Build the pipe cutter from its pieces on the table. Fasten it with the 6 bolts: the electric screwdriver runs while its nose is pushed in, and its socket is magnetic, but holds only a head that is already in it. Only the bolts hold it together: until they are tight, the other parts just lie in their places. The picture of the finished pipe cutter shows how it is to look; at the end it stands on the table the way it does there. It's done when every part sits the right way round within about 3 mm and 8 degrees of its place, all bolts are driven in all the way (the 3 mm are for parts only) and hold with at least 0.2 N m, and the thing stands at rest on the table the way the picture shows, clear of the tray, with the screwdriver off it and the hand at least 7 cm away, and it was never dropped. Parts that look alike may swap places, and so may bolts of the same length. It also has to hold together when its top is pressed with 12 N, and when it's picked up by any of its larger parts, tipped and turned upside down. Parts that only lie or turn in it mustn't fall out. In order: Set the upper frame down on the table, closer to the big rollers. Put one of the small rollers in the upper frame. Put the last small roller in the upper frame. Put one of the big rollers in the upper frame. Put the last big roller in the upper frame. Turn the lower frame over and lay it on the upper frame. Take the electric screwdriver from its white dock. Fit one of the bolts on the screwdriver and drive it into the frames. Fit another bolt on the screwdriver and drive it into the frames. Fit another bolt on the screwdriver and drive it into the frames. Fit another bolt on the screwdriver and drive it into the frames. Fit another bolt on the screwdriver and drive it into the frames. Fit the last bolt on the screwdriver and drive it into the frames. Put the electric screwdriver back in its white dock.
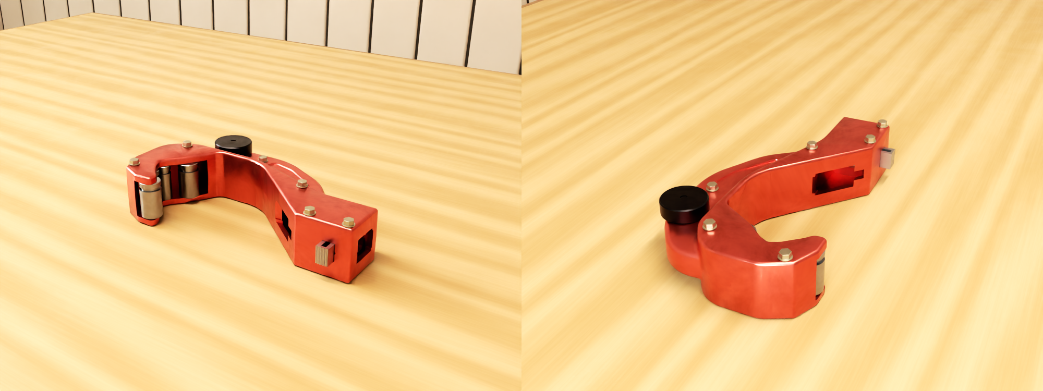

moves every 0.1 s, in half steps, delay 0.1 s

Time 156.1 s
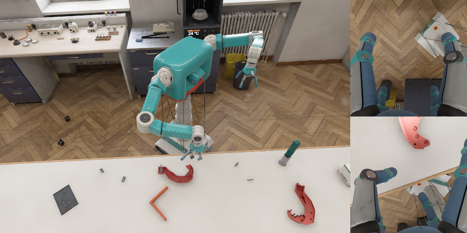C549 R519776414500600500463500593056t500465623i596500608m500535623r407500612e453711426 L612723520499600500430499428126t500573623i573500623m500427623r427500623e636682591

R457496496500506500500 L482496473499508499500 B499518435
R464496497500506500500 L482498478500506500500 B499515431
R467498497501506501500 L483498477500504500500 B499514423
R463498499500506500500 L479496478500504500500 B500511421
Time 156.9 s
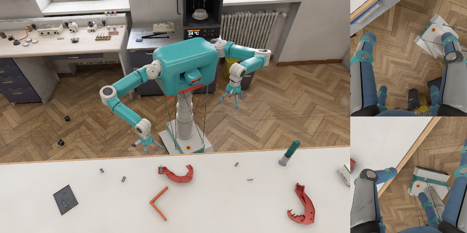C549 R443776431500600500513500599056t500465623i596500608m500535623r407500612e394704474 L577723478500600500404500471126t500573623i573500623m500427623r427500623e630682530

R495498493 L494498500 B503498427
R501498490 L500498503500498500500 B503496430
R504498490500496500500 L500496506 B503494437
R512496484500494500500 L507496507500496500500 B502492446
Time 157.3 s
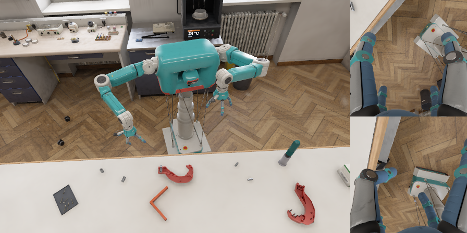C549 R417776447500600500533500594056t500465623i596500608m500535623r407500612e379703502 L557723466500600500400500491126t500573623i573500623m500427623r427500623e620682505

R517496478500494500500 L515498508500492500500 B501490454
R520496475500494500500 L517498510499492501500 B501489462
R521498473500492500500 L517498510499492501500 B501487472
R525498469500492500500 L522498509500492500500 B500486483
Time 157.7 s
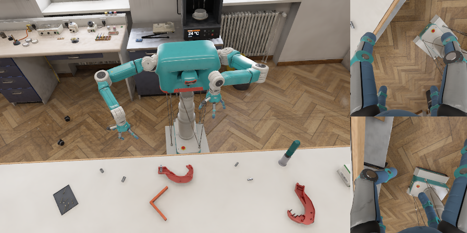C549 R406776455500600500541500591056t500465623i596500608m500535623r407500612e374706518 L548723462499600499400499500126t500573623i573500623m500427623r427500623e614682490

R530498467501492501500 L527496511501492499500 B499485493
R530494473501492501500 L526494516500492500500
R523494480500492500500 L518496513500494500500
R512498487 L510498507500496500500
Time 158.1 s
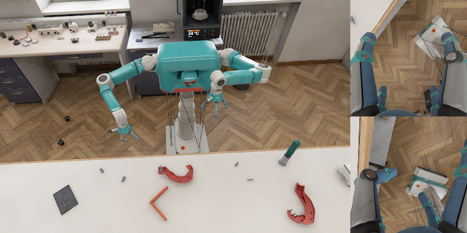C549 R411776450500600501537499593056t500465623i596500608m500535623r407500612e377711514 L551723463499600499400499496126t500573623i573500623m500427623r427500623e617682489

R505500494
L503496503
L502496504
R501496501
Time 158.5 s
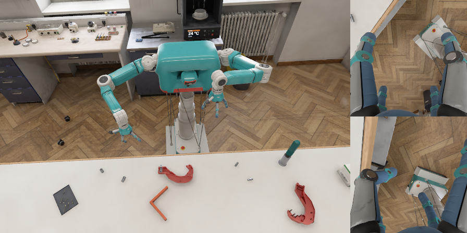C549 R412776449500600501536499593056t500465623i596500608m500535623r407500612e379712512 L552723464499600500400499495126t500573623i573500623m500427623r427500623e619682490

L501498501
hold
R500496500 L500496503500498500500
R500496503 L500496503500500500500 B500500500
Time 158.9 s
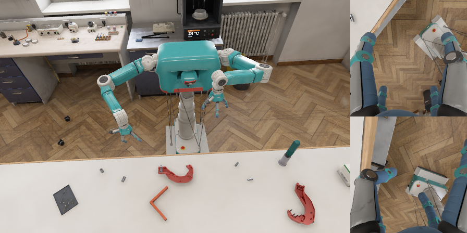C549 R412776449500600501536499593056t500465623i596500608m500535623r407500612e379712512 L553723464500600500400499495126t500573623i573500623m500427623r427500623e619682490

R500498503 L499498501
B503500500
B512500500
B523500500
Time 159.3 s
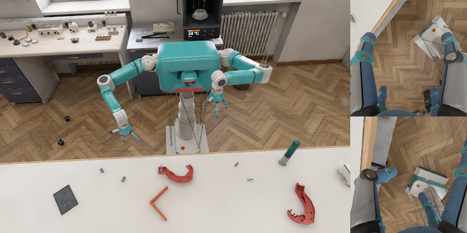C549 R411776449500600500537500593056t500465623i596500608m500535623r407500612e378712512 L552723463500600500400499495126t500573623i573500623m500427623r427500623e618682489

R501500496 B533500503
R504498493 L504498498 B543500505
R507496495500498500500 L507498501500498500500 B552500504
B558501503
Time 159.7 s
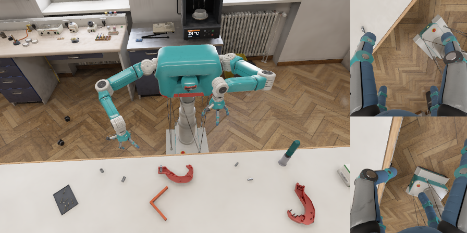C549 R411776433500600500538500593056t500465623i596500608m500535623r407500612e379712500 L552723446500600499400500497126t500573623i573500623m500427623r427500623e618682473

R499498501 L499498499500500500500 B563501502
B566501500
R496498504500502500500 L497496500500502500500 B565501499
R496498507 L496496502 B563501498
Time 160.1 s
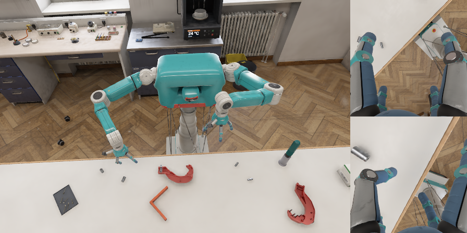C549 R411776406500600501538499593056t500465623i596500608m500535623r407500612e379712474 L552723418499600500400499497126t500573623i573500623m500427623r427500623e619682446

B560501498
R497496506 B553500498
L499498501 B544500498
R499494504 B535500500
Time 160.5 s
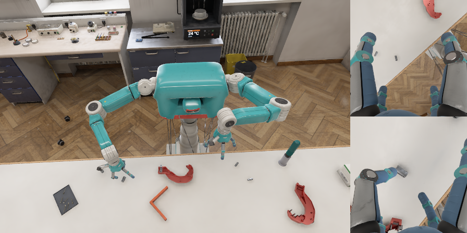C549 R409776384500600501540499592056t500465623i596500608m500535623r407500612e379712452 L550723392499600500400499499126t500573623i573500623m500427623r427500623e618682419

R501496501 L502496507 B524500502
R504496498 B512500502
R503496500 L503496506
hold
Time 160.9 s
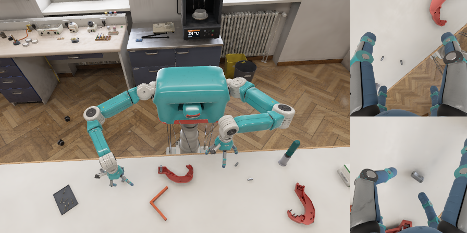C549 R410776375500600501540499592056t500465623i596500608m500535623r407500612e379712441 L551723384499600500400499499126t500573623i573500623m500427623r427500623e618682408

R497496506 L497496503
hold
hold
hold
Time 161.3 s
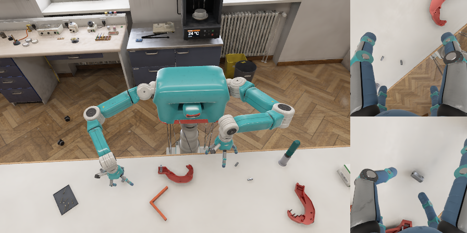C549 R410776375500600501540499592056t500465623i596500608m500535623r407500612e379712440 L551723384500600500400500499126t500573623i573500623m500427623r427500623e618682408

hold
hold
hold
hold
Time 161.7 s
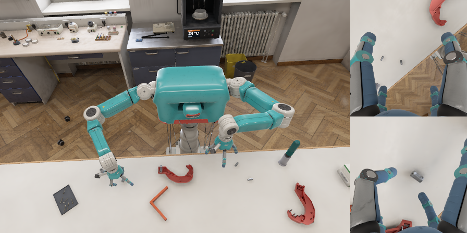C549 R410776375500600501540500592056t500465623i596500608m500535623r407500612e379712440 L551723385500600500400500499126t500573623i573500623m500427623r427500623e618682408

hold
hold
hold
hold
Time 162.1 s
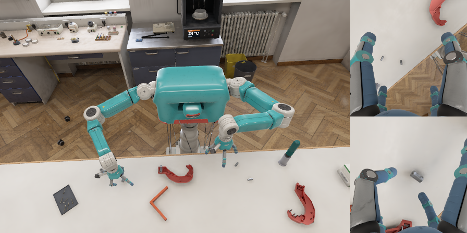C549 R410776375500600501540500592056t500465623i596500608m500535623r407500612e379712440 L551723385500600500400500499126t500573623i573500623m500427623r427500623e618682408

hold
hold
hold
hold
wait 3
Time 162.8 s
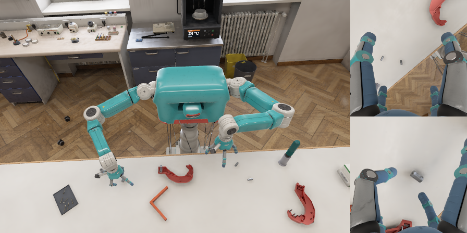C549 R410776375500600501540500592056t500465623i596500608m500535623r407500612e379712440 L551723385500600500400499499126t500573623i573500623m500427623r427500623e618682408

hold
hold
hold
hold
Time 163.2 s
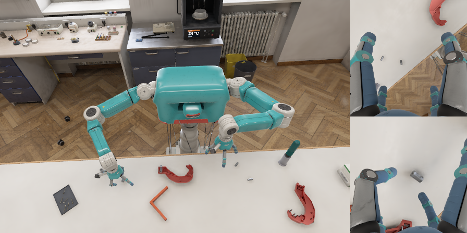C549 R410776375500600501540500592056t500465623i596500608m500535623r407500612e379712440 L551723385500600500400499499126t500573623i573500623m500427623r427500623e618682408

hold
hold
hold
hold
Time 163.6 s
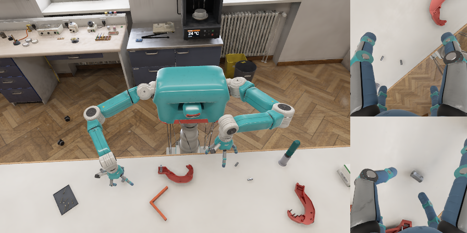C549 R410776375500600501540500592056t500465623i596500608m500535623r407500612e379712440 L551723385500600500400499499126t500573623i573500623m500427623r427500623e618682408

hold
hold
hold
hold
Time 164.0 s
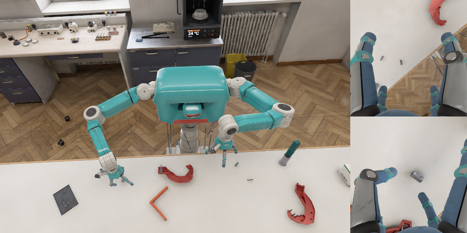C549 R410776375500600501540500592056t500465623i596500608m500535623r407500612e379712440 L551723385500600500400499499126t500573623i573500623m500427623r427500623e618682408

hold
hold
hold
hold
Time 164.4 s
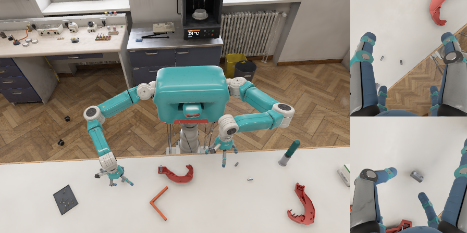C549 R410776375500600501540500592056t500465623i596500608m500535623r407500612e379712440 L551723385500600500400499499126t500573623i573500623m500427623r427500623e618682408

hold
hold
hold
hold
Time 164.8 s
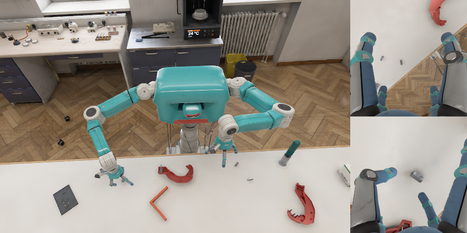C549 R410776375500600501540500592056t500465623i596500608m500535623r407500612e379712440 L551723385500600500400500499126t500573623i573500623m500427623r427500623e618682408

hold
hold
hold
hold
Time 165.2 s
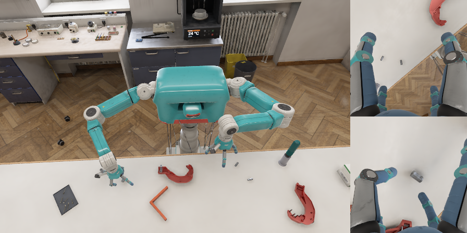C549 R410776376500600501540500592056t500465623i596500608m500535623r407500612e379712440 L551723385500600500400499499126t500573623i573500623m500427623r427500623e618682408

hold
hold
hold
hold
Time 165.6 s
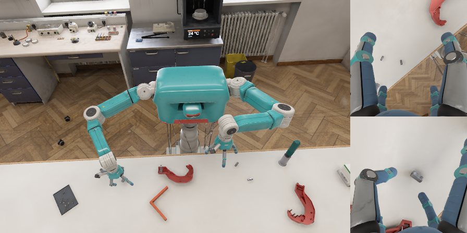C549 R410776376500600501540500592056t500465623i596500608m500535623r407500612e379712440 L551723385500600500400499499126t500573623i573500623m500427623r427500623e618682408

hold
hold
hold
hold
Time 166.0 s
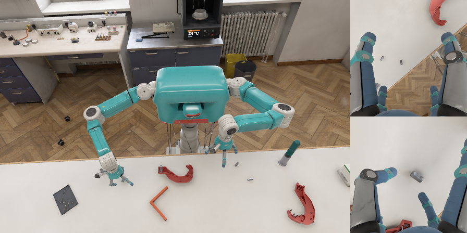C549 R410776376500600501540500592056t500465623i596500608m500535623r407500612e379712440 L551723385500600500400500499126t500573623i573500623m500427623r427500623e618682408

hold
L504504504500502500500
L512514508500506500500
L522530515500512500500
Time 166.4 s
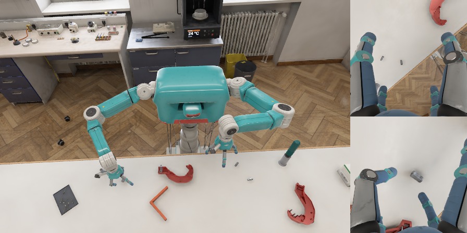C549 R410776376500600501540500592056t500465623i596500608m500535623r407500612e379712440 L551724385500600500400500500126t500573623i573500623m500427623r427500623e618682408

L532542521500518500500
L539554525500522500500
L545562528500524500500
L548568530500526500500
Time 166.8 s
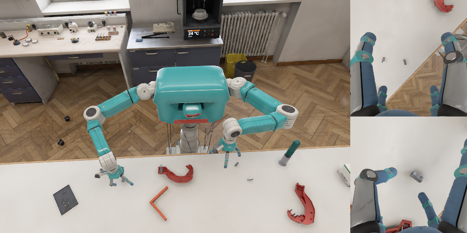C549 R410776376500600501540500592056t500465623i596500608m500535623r407500612e379712440 L559735389500600500401500514126t500573623i573500623m500427623r427500623e626688411

L548568530500526500500
L548568530500526500500
L548570530500526500500
L550570529500528500500
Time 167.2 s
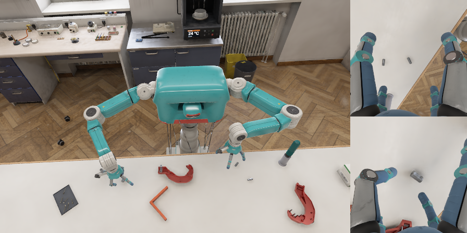C549 R410776376500600501540500592056t500465623i596500608m500535623r407500612e379712440 L569751395499600500406500533126t500573623i573500623m500427623r427500623e636696418

L550570529500528500500
L550570529500526500500
L548572527500526500500
L544566523500524500500
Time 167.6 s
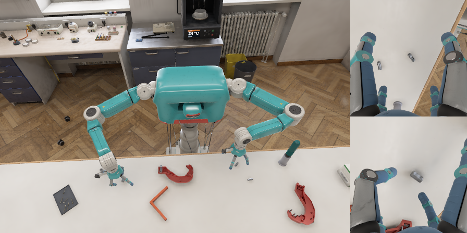C549 R410776376500600501540500592056t500465623i596500608m500535623r407500612e379712440 L580767401499600500414500552126t500573623i573500623m500427623r427500623e646702427

L539556522500522500500e524510533
L531542517499516501500
L520528513499510501500
L513514509500506500500
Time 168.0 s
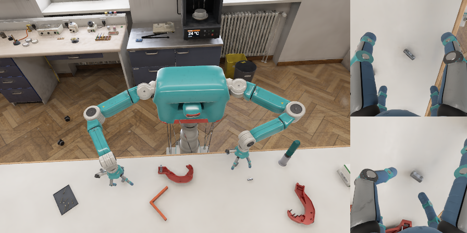C549 R410776376500600500540500592056t500465623i596500608m500535623r407500612e379712440 L588779405499600500423499564126t500573623i573500623m500427623r427500623e651706434

L504502504
hold
hold
hold
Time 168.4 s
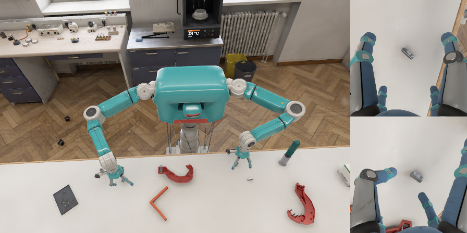C549 R410776376500600501540500592056t500465623i596500608m500535623r407500612e379712440 L589780406499600500424499565126t500573623i573500623m500427623r427500623e652706436

hold
L501496501
hold
hold
